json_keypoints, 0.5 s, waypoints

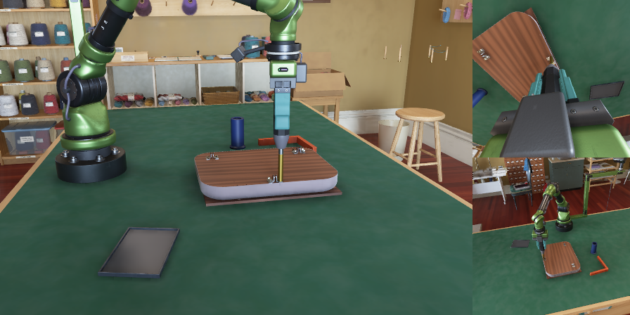R 425 -260 172, 1 0 -100, -25 -97 0, 32. Camera 200 -1078 375, 15 94 -32, 99 -16 -1
{"arm": {"points": [424.3, -259.8, 291.7, 431.4, -234.6, 171.7, 418.7, -285.0, 171.6]}}

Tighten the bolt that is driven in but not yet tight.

{"arm": {"points": [425.2, -260.6, 285.4, 428.3, -250.4, 165.5, 423.2, -270.8, 165.4]}}
